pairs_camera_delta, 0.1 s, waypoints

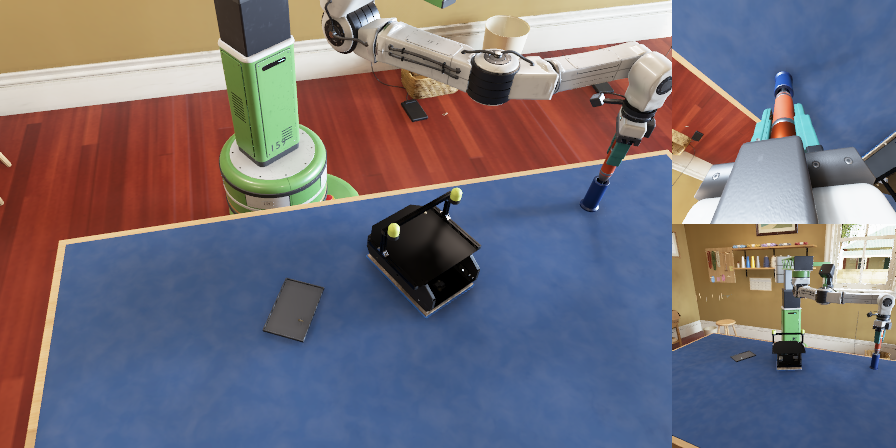R 676 -166 1314, 0 66 76, -33 71 -62, 30. Base. Camera 1819, 0 -66 -75

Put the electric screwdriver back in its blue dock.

position x=-1 y=+3 z=+2 rotation rx=-0.2 ry=+0.0 rz=-0.1 grip=-30 | base forward=+0 left=+1 turn_left=+0.0
